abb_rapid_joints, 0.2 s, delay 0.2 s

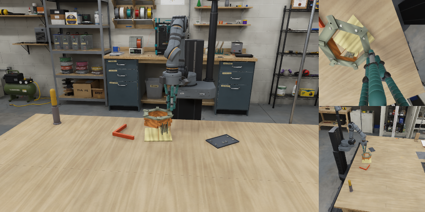R joints 19 -11 -1 137 -14 52 60, 424 -83 147, 0 0 -100, -99 -13 0, 19. Torso joints 679. Base. Camera 1678 -31 595, -94 -9 -33, -10 100 0
MoveAbsJ [19.1,-10.9,-1.1,136.6,-13.7,51.8,60.4], vmax, fine, tool0;
g_MoveTo 19.2;
Set_torso [679.2];
Set_base [0.0,0.0,0.0];

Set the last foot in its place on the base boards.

MoveAbsJ [19.1,-10.7,-0.5,137.1,-13.3,50.7,60.7], vmax, fine, tool0;
g_MoveTo 13.7;
Set_base [0.0,0.2,0.0];
